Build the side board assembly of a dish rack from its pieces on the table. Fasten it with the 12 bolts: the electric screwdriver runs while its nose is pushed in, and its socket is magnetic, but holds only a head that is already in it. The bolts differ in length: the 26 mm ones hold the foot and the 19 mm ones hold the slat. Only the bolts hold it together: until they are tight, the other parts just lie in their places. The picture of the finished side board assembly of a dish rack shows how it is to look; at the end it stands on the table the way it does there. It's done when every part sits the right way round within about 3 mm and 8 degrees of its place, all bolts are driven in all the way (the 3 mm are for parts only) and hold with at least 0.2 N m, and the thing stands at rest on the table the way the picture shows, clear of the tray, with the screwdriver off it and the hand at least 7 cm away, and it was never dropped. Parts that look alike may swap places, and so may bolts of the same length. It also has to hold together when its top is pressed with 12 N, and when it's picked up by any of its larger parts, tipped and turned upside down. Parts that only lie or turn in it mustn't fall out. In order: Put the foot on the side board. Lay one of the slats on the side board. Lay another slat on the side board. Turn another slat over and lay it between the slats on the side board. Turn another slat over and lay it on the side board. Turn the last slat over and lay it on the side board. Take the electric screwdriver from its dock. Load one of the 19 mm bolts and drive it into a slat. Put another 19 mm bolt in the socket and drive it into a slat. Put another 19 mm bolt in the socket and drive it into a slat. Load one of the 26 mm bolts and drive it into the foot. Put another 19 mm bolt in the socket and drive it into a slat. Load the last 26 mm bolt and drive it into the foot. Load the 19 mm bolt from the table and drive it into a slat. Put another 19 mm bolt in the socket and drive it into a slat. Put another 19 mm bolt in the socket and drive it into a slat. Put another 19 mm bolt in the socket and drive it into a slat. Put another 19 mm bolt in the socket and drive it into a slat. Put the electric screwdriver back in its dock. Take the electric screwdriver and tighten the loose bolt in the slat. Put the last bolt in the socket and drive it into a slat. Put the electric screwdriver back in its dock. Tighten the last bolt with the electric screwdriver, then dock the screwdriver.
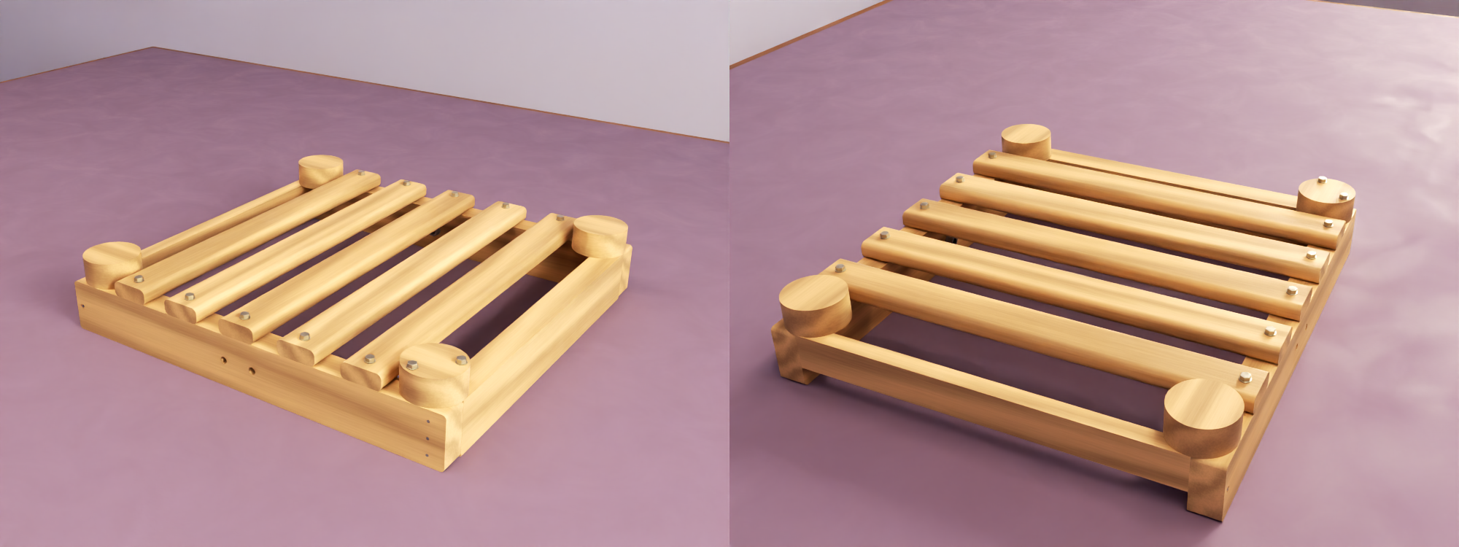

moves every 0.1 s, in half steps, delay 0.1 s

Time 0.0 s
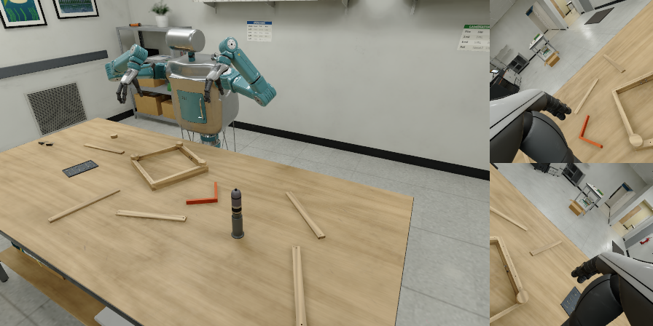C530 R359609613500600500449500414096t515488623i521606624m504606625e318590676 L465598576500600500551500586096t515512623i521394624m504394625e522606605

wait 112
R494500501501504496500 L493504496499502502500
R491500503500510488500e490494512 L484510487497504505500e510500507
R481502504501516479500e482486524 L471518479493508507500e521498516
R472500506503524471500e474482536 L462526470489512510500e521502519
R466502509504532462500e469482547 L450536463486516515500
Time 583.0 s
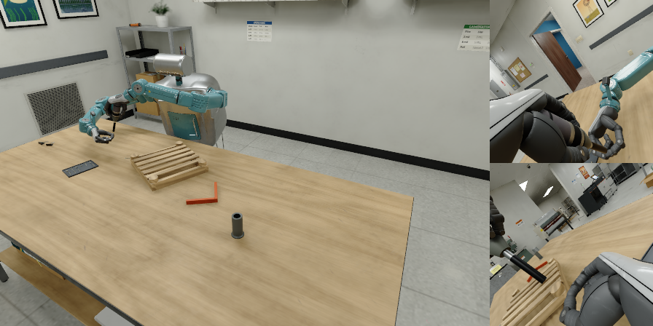C530 R322665615598519501498514401000t518541606i519551607m507545563e275649711 L334630610467594512594531511025t516474624i523434624m506434623e442614604

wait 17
Li499514496
hold
hold
hold
hold
hold
hold
hold
Li498514495
hold
hold
Lt503467486
hold
hold
hold
hold
hold
hold
hold
hold
hold
hold
hold
hold
hold
hold
hold
Lt504467486
hold
hold
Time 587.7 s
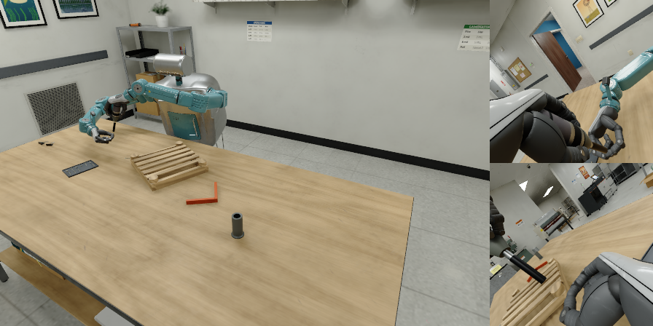C530 R322665615598519501498514401000t518541606i519551607m507545563e275649711 L334630610467594512594531511025t516474624i524434624m506434623e442614604

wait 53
Lt503467487
R495500497501500506500t500503498i500498499m500500502
R488500490502502511500t500501499i500501500m500499505
R473500475504504524500t500496500i499506501m500499509
R460500462505506537500t500499501i499503501m500499505
R448502452505508547500t500495500i499506500
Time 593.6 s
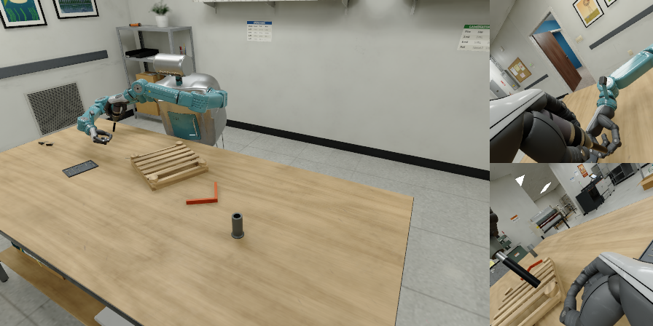C530 R319665613596528500495515401000t517540606i519553607m507544568e275648709 L334630610467594512594531511025t516474624i524434624m506434623e442614604

R441504447507510552500m499500502
R439508443506514557500t500497500
R440510442505516558500m500500502
R442516443502516559500m500500502
R443520444500516558500m500500502e511468457
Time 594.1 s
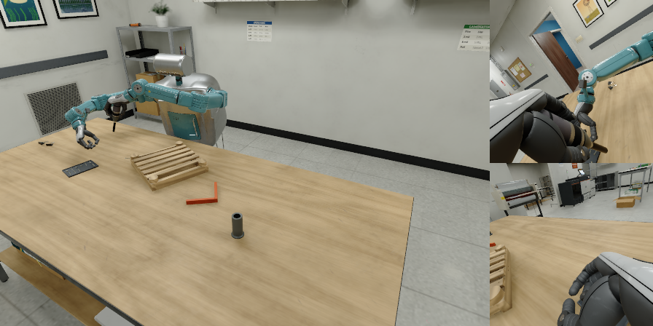C530 R303669598572569494478514403001t517535606i518559608m506543572e276640697 L334630610467594512594531511025t516474624i524434624m506434623e442614604

R446524443500516558500m500500502 Lt504467487
R448528444499518557500
R454534450497518553500
R459540457497514546500
R470542469497510534500
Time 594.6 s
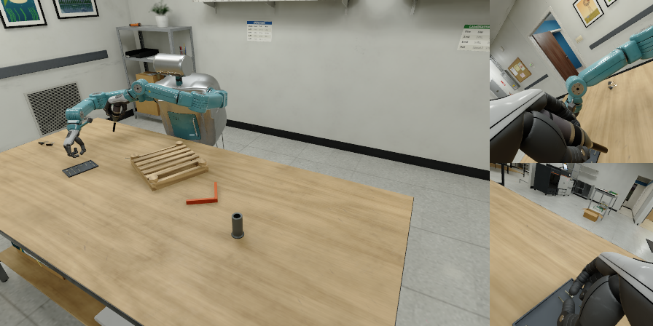C530 R287676583529595486460499408001t517535606i518559608m506543574e280634685 L334630610467594512594531511025t517474624i524434624m506434623e442614604

R481540478497508522500
R490532489498504513500
R498524496
hold
R501506503
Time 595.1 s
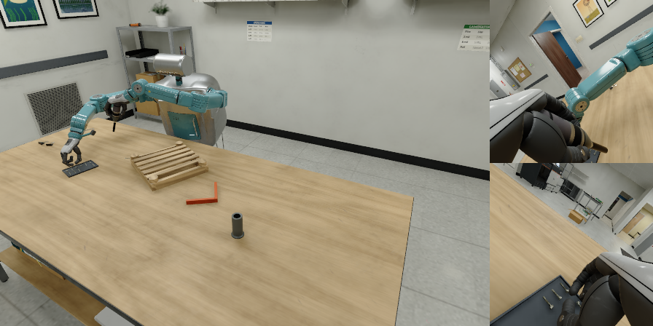C530 R281685578510598484456490411001t517535606i518559608m506543574e282636681 L334630610467594512594531511025t517474624i524434624m506434623e442614604

hold
hold
hold
hold
Lt503467487
hold
hold
hold
hold
hold
hold
hold
Li498515495
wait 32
Li497515495
hold
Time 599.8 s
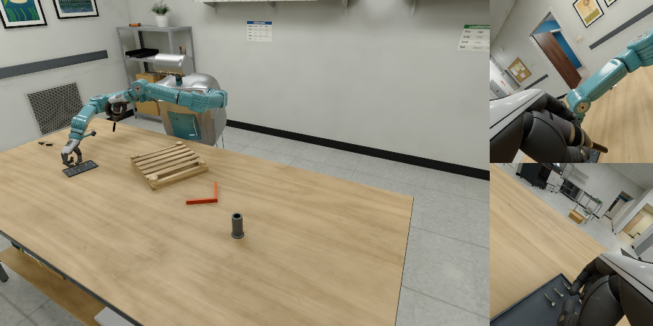C530 R281686578510598484456490411001t517535606i518559608m506543574e282637681 L334630610467594512594531511025t516474624i524434624m506434623e442614604

hold
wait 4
R504500498
R510504495
R517510492500498500500
R523514491500496500500e505500489
